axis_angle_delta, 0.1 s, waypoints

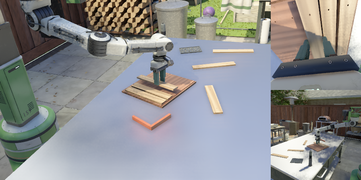R 857 220 819, -3 -8 -100, -28 -96 8, 41. Base. Camera 1424 -1019 1559, -44 75 -50, 89 45 -10

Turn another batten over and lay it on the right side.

position: 0.0 0.1 -0.6; rotation: 0.52 0.47 -0.71 0.3; gripper: 3.5
base: 0.0 0.0 -0.1
